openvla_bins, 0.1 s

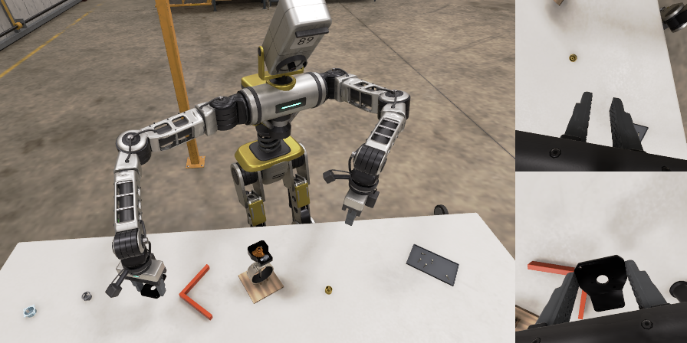R -301 332 861, 2 76 65, -98 -12 17, 58. L 262 127 852, 0 74 68, 52 -58 63, 23. Base. Camera 944, -3 -76 -65

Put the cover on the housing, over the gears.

134 125 123 127 109 112 112 128 128 128 128 128 128 54 128 128 128
